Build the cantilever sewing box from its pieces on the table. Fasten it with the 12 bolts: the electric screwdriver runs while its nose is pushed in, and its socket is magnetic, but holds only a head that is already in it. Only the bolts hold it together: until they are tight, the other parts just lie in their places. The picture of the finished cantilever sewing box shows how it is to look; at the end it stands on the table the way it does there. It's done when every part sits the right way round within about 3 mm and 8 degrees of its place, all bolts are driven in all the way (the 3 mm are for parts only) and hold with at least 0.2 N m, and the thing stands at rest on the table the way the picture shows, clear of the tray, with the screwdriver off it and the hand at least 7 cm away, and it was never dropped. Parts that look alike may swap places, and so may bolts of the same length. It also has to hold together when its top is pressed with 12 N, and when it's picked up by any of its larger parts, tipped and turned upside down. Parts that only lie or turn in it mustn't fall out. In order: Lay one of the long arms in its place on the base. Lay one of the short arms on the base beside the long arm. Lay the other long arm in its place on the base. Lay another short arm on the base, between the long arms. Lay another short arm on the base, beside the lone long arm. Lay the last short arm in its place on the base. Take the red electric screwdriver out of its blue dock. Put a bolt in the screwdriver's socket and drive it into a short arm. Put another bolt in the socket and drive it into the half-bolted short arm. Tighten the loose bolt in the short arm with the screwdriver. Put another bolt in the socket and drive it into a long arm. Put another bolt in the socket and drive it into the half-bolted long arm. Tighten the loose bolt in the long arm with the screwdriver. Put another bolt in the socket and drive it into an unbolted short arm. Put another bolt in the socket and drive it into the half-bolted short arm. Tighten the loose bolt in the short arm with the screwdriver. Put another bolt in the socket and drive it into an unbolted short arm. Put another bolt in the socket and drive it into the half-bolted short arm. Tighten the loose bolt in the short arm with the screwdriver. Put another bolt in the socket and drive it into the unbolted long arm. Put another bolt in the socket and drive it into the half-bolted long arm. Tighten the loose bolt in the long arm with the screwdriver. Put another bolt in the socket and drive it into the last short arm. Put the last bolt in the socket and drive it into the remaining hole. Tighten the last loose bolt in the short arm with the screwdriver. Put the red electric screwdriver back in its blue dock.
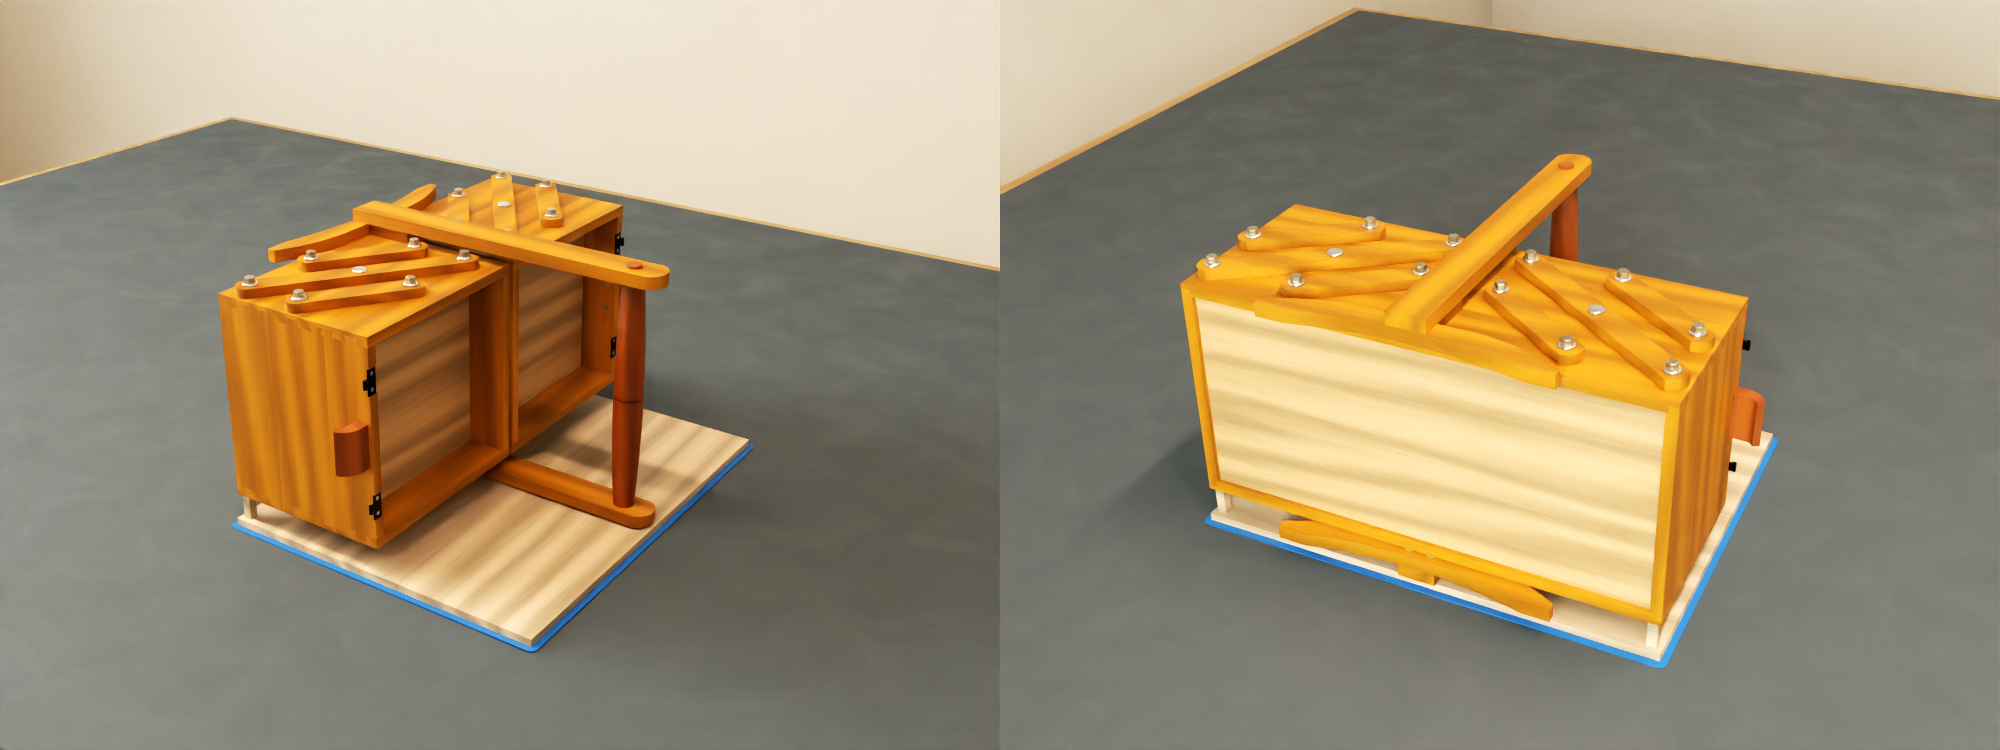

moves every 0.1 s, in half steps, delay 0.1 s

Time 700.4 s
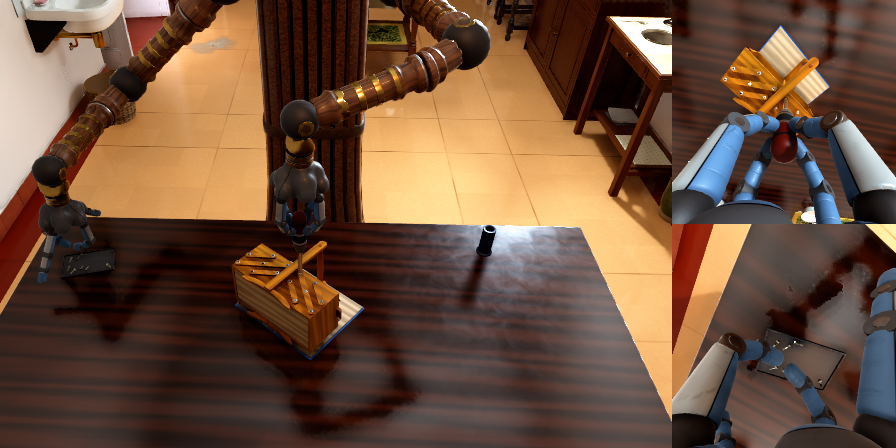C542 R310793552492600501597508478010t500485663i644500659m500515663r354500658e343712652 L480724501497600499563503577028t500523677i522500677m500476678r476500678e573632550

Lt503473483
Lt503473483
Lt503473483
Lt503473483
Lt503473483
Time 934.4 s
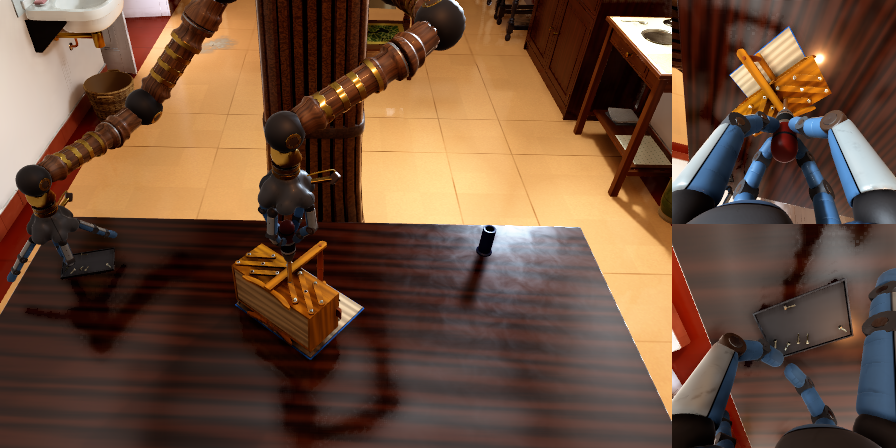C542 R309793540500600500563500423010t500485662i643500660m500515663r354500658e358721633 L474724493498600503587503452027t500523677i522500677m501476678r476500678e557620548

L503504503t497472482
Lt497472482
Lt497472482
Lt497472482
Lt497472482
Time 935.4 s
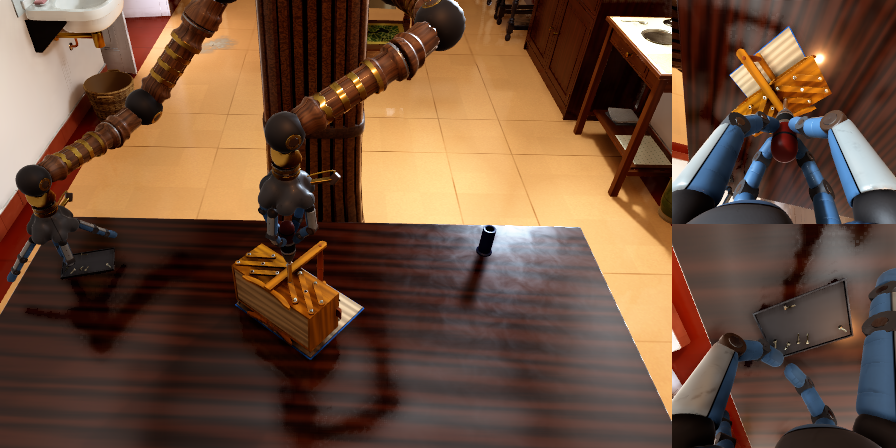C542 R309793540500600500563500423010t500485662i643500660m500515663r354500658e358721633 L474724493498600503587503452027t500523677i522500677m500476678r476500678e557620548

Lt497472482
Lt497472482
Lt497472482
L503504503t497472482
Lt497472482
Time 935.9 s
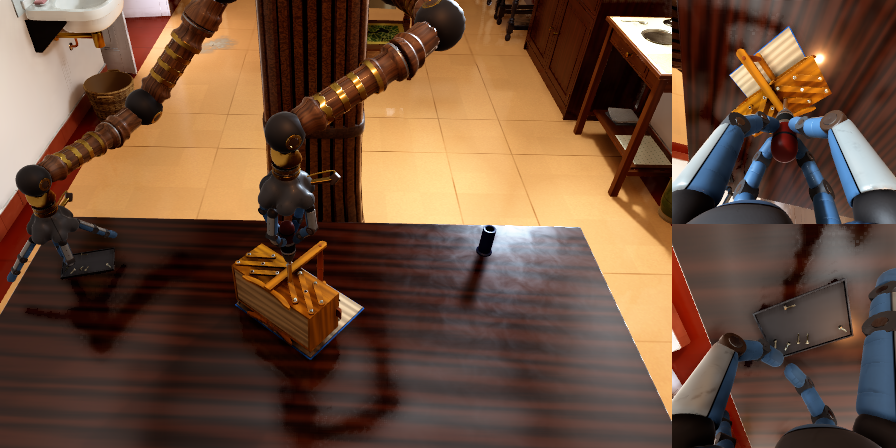C542 R309793540500600500563500423010t500485662i643500660m500515663r354500658e358721633 L474724493498600503587503452027t500523677i522500677m500476678r476500678e557620548

Lt497472482
Lt497472482
Lt497472482
Lt497472482i466503477m502542470r538499474
L503504503t497472482i468507478m507542470r540495474
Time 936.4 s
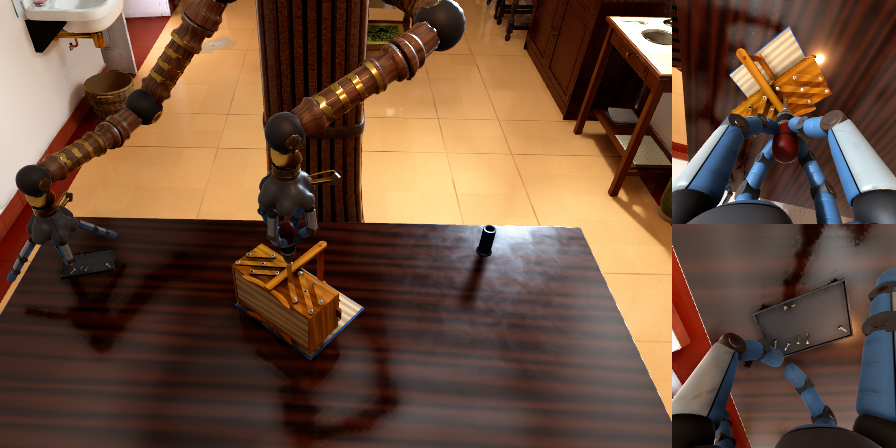C542 R309793540500600500563500423010t500485662i643500660m500515663r354500658e358721633 L474724493498600503588503452027t500523677i520496676m495476678r474504678e557620548

Lt497472482i469507478r540495473
Lt497472482r542497471
Lt497472482i466503477
Lt497472481r540500471
Lt497472482r539501472
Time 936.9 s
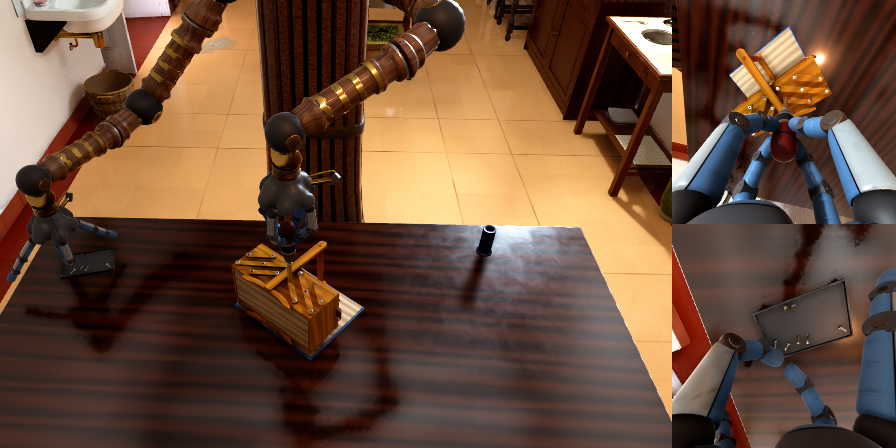C542 R309793540500600500563500423010t500485662i643500660m500515663r354500658e358721633 L474725493498600503587503452028t500523677i523501677m503476678r477498677e557620548

Lt497472482i465501476m498542470
Lt497472482
Lt497472482r539502472
Lt497472482
Lt497472482
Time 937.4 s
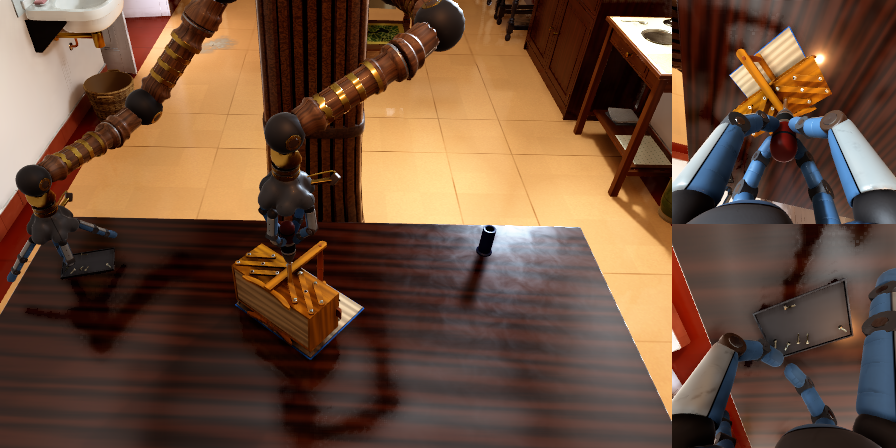C542 R309793540500600500563500423010t500485662i643500660m500515663r354500658e358721633 L474725493498600504587503452028t500523677i523500677m502476678r477499677e557620548

Lt497472482
Lt497472482m498541470
Lt497472482
Lt497472482i465500476r539502472
Lt497472482m497541470
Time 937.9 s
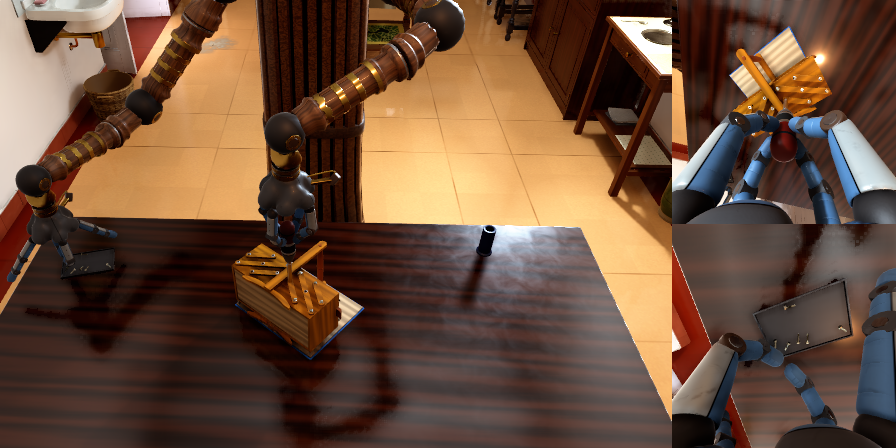C542 R309793540500600500563500423010t500485662i643500660m500515663r354500658e358721633 L474725493498600504587503452028t500523677i523500677m502476678r477499677e557620548

Lt497472482
Lt497472482
L503502503t497472482r538502473
L503498503t497472482
L503494503t497472482
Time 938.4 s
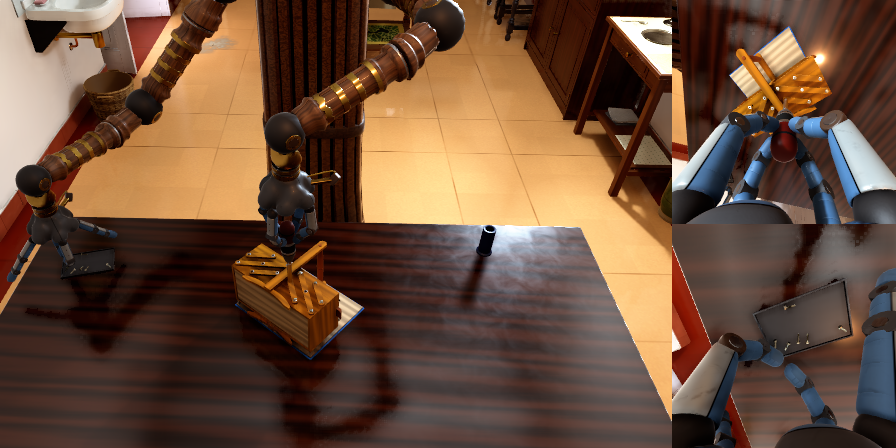C542 R309793540500600500563500423010t500485662i643500660m500515663r354500658e358721633 L474724493498600504587503452028t500523677i523500677m501476678r477499678e557620548

L503492503t497472482
L503490503t497472482
L501486501t497472482
L500482503t497471481i465501476r539501472
L502482504t497472481e489494500
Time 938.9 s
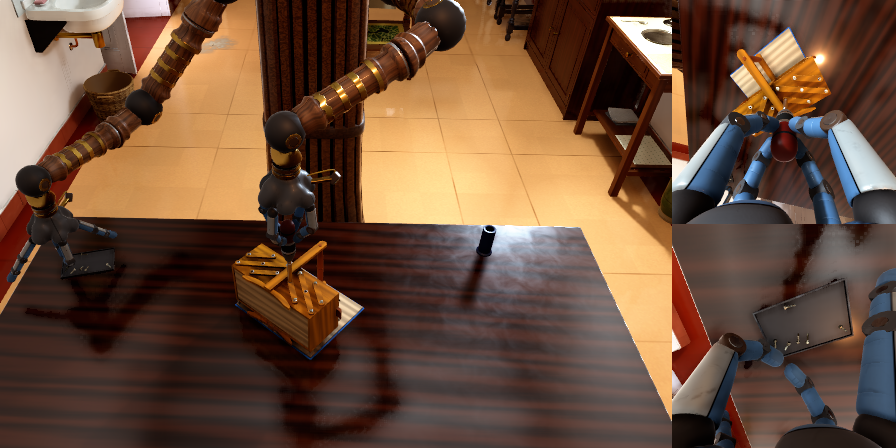C542 R309793540500600500563500423010t500485662i643500660m500515663r354500658e358721633 L474723493498600504587503452028t500523677i523500677m501476678r477500678e557619548

Re498496493 L503488503t497472482r539502473
Lt497472482
L503496503t497472481r539502472
Lt497472481
Lt497472482
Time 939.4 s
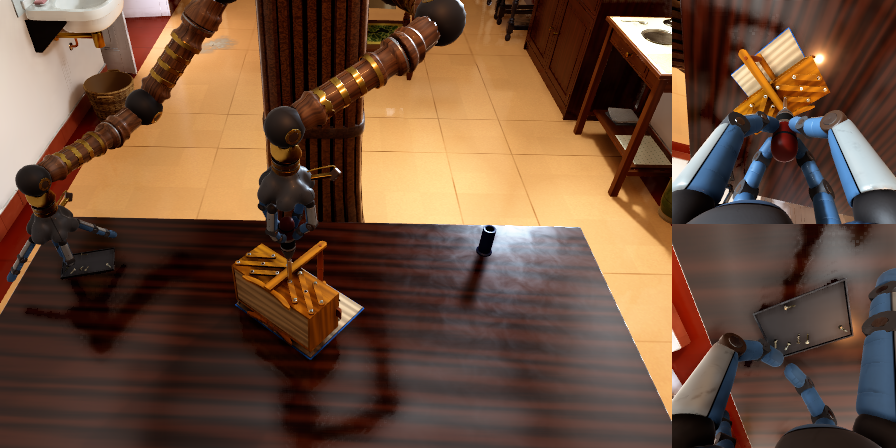C542 R309793540500600500563500423010t500485662i643500660m500515663r354500658e358721633 L474721493498600504587503452028t500523677i522500677m501476678r477500678e557617549

Lt497472482
Lt497471481
Lt497471481
Lt497471481
Lt497472482
Lt497472482
Lt497471482r539501472
Lt497471482
Lt497471481
Lt498471481
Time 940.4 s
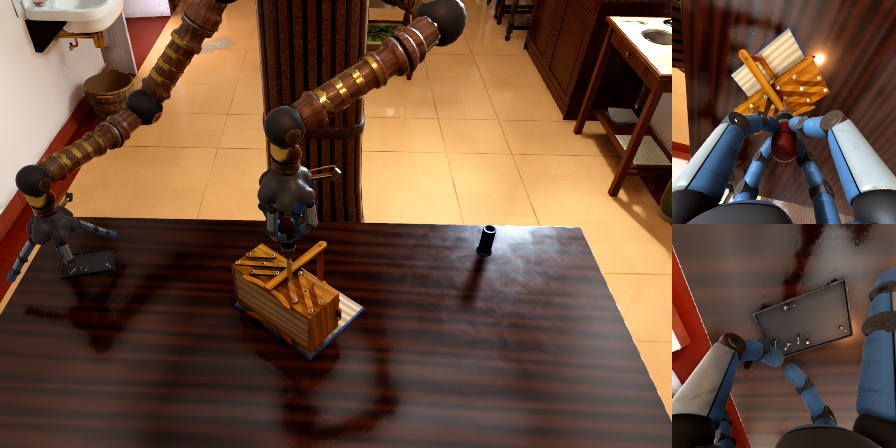C542 R309793540500600500563500423010t500485662i643500660m500515663r354500658e358721633 L474721493498600504587503452028t500523678i522500677m501476678r477500678e557617549

Lt498471481
Lt498471481
Lt498471481
Lt498471481
Lt498471481
Lt498471481
Lt498471481
Lt498471481
Lt498471481
Lt498471481
Lt498471481
Lt498471481m498541471
Lt498471481
Lt498471481
Lt498471481
Lt498471481
Lt498471481
Lt498471481
Lt498471481
Lt498471481
Lt498471481
Lt498470481
Lt498470480
Lt498470480
Lt498471481
Lt498471481
Lt498470480
Lt498470480
Lt498470480
Lt498471481
Lt498471481
Lt498470480
Lt498470480
Lt498470480
Lt498471480
Lt498471480
Lt498471481
Lt498471481
Lt498471481
Lt498471481
Lt498471481
Lt498471481
Lt498471481
Lt498471481
Lt498471481
Lt498471481
Lt498471481
Lt498471481
Lt498471481
Lt498471481
Lt498471481
Lt498471481
Lt498471481
Lt498471481
Lt498471481
Lt498471481
Lt498471481
Lt498471481
Lt498471481
L503490500t498471481
L504476490t498471481
L508468477t498471481
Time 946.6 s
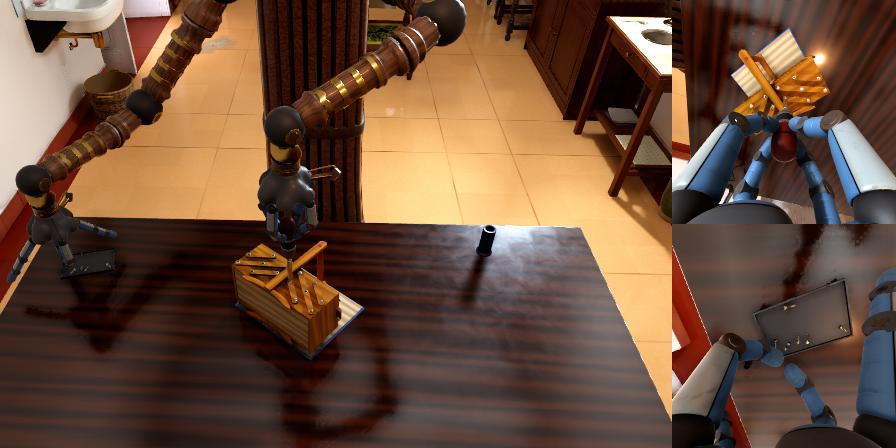C542 R309793540500600500563500423010t500485662i643500660m500515663r354500658e358721633 L474721493498600504587503452028t500523677i522500677m501476678r477500678e557617549

L511476459t498471481
L514486447t498471481
L514492450t498471481e467522494
L511494461t498471481
L508498477t498471481
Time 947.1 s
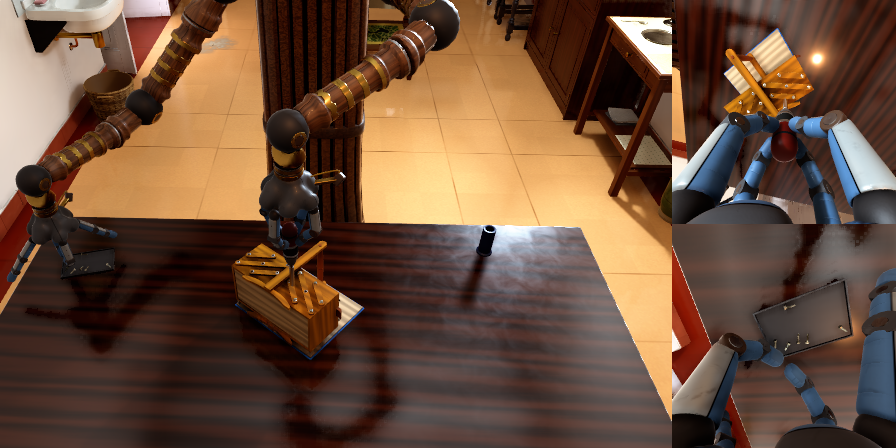C542 R309793540500600500563500423010t500485662i643500660m500515663r354500658e358721633 L477716482498600504587504452028t500523677i522500677m501476678r477500678e553620548

L505502491t498471481i464502475m497541471
L504502498t498471481
L503498503497500500500t498471481
L503496503t498471481m498541471
Lt498471481
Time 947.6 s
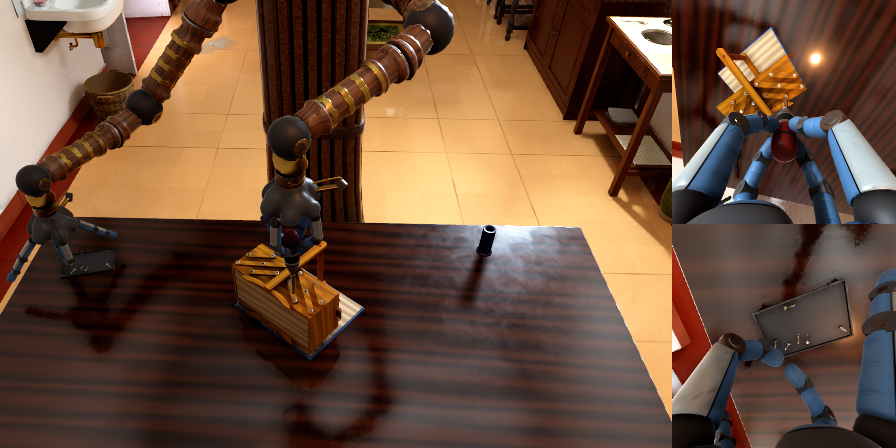C542 R309793540500600500563500423010t500485662i643500660m500515663r354500658e358721633 L477717478498600503587503451028t500523677i522500677m500476678r476500678e552621548

Lt498471481
Lt498471481
Lt498471481
Lt498471481
Lt498471481
Lt498471481
Lt498471481
Lt498471481
Lt498471481
Lt498471481
Lt498471481
Lt498471481
Lt498471481
Lt498471481
Lt498471481
Lt498471481
Lt498471481
Lt498471481
Lt498471481
Lt498471481
Lt498471481
Lt498471481
Lt498471481
Lt498471481
Lt498471481
Lt498471481
Lt498471481
Lt498471481
Lt498471481
Lt498471481
Lt498471481
Lt498471481
Lt498471481
Lt498471480
Lt498471480
Lt498471481
Lt498471481
Lt498471481
Lt498471481
Lt498471481
Lt498471481
Lt498471481
Lt498471481
Lt498471481
Lt498471481
Lt498471481
Lt498471481
Lt498471481
Lt498471481
Lt498471481
Lt498471481
Lt498471481r539500473
Lt498471481
Lt498471481
Lt498471481
Lt498471481
Lt498471481
L503502503t498471481
L503508503t498471481
L504512504t498471481
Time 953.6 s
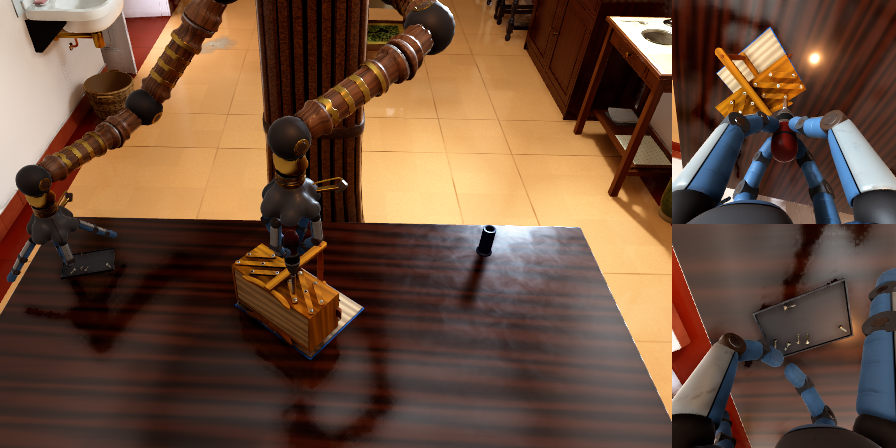C542 R309793540500600500563500423010t500485662i643500660m500515663r354500658e358721633 L478718478498600503587503451028t500523677i522500677m501476678r477500678e552622548

L506512503t498471481
L506510503t498471481
L503506503t498471481
L502502504t498471481
Lt498471481
